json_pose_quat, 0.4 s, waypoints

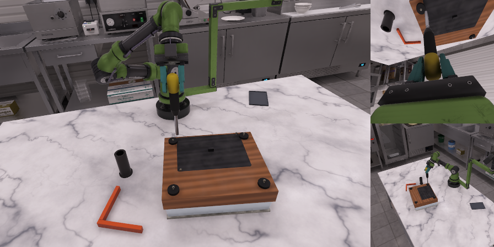R 369 -44 308, 56 -13 -82, 22 98 -1, 39. Camera 941 -127 592, -80 16 -58, 23 97 -5
{"arm": {"position": [0.369, -0.044, 0.308], "rotation": [0.301, 0.103, 0.947, -0.037], "gripper": 0.039}}

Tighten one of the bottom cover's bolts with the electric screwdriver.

{"arm": {"position": [0.388, 0.040, 0.319], "rotation": [0.298, 0.191, 0.933, -0.064], "gripper": 0.029}}
